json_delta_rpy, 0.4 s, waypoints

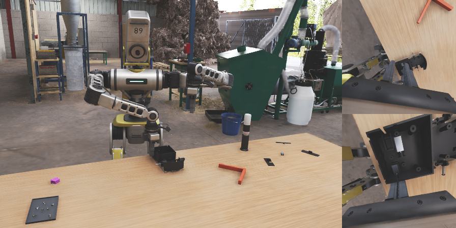R 351 69 33, 1 0 -100, 97 23 1, 2. L 343 275 262, -1 0 -100, 94 -34 -1, 24. Base. Camera 1709 -30 643, -95 14 -28, 13 99 3

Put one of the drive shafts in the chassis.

{"right": {"position": {"x": -0.2, "y": -0.1, "z": -1.4}, "grip": 0.13}, "base": {"forward": 0.0, "left": 0.1, "turn_left": 0.0}}
